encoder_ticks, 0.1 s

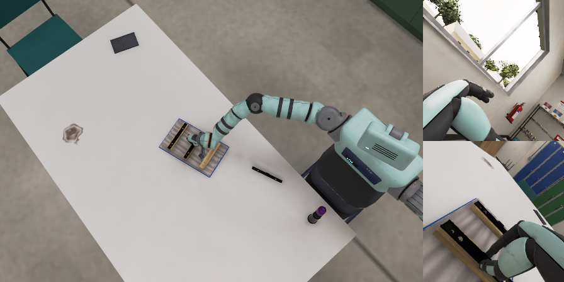R joints 77 76 -109 63 81 -55 117, 521 -633 41, 2 -4 -100, 27 -96 4, 1, tips 14 29 104, 14 47 105, 6 38 55. L joints -11 31 76 65 145 -68 12, 205 746 166, 96 -27 11, -26 -96 -13, 81, tips 13 10 103, 18 -89 104, 4 -90 105. Torso joints 220. Base. Camera 821 -7 1909, -19 -29 -94, -76 65 -5
2921,2912,803,2769,2973,1428,3380,1,14,29,104,14,47,105,6,38,55,1926,2400,2908,2789,3694,1276,2189,81,13,10,103,18,-89,104,4,-90,105,220,0,0,2048

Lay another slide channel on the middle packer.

2920,2911,803,2767,2973,1429,3380,6,14,25,104,13,50,105,6,38,55,1925,2399,2908,2790,3694,1276,2189,81,13,10,103,17,-90,104,3,-90,105,220,0,0,2048
